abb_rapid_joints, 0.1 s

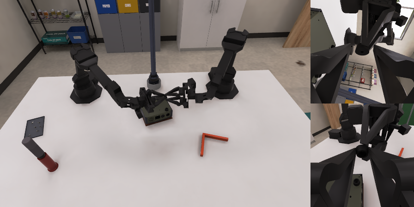R joints 44 29 83 88 64 70, 338 46 204, -33 92 -20, 94 34 0, 18. L joints 33 13 114 99 65 148, 335 69 204, -15 -98 -13, 5 -14 99, 34. Camera 974 6 810, -70 0 -71, 2 100 -2
T_ROB_R: MoveAbsJ [43.6,29.5,83.2,88.3,63.8,70.0], vmax, fine, tool0;
T_ROB_R: g_MoveTo 18.2;
T_ROB_L: MoveAbsJ [33.5,12.6,113.6,98.9,65.5,147.6], vmax, fine, tool0;
T_ROB_L: g_MoveTo 33.7;

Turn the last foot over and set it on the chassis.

T_ROB_R: g_MoveTo 15.4;
T_ROB_L: MoveAbsJ [32.8,11.3,115.0,98.3,65.9,147.6], vmax, fine, tool0;
